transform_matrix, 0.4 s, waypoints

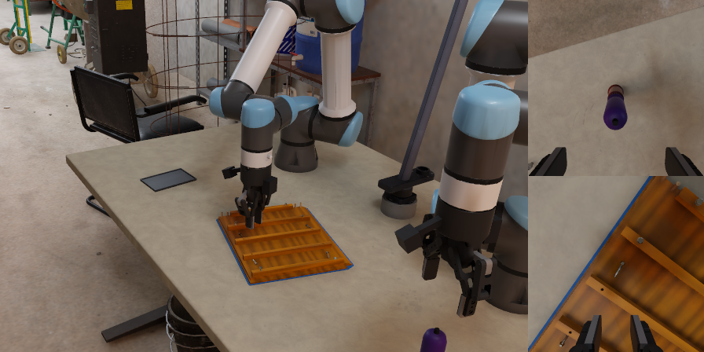R 468 -50 847, 0 0 -100, -93 -36 0, 28. L 542 577 1054, 0 0 -100, -27 -96 0, 84. Camera 1157 989 1547, -51 -75 -43, -83 55 4
right matrix: 0.358 -0.934 0.000 0.468 -0.934 -0.358 0.004 -0.050 -0.003 -0.001 -1.000 0.847; gripper: 0.028
left matrix: 0.962 -0.273 0.003 0.542 -0.273 -0.962 -0.004 0.577 0.004 0.003 -1.000 1.054; gripper: 0.084

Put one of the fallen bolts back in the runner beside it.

right matrix: 0.060 -0.998 -0.001 0.478 -0.998 -0.060 0.003 -0.052 -0.003 0.001 -1.000 0.840; gripper: 0.017
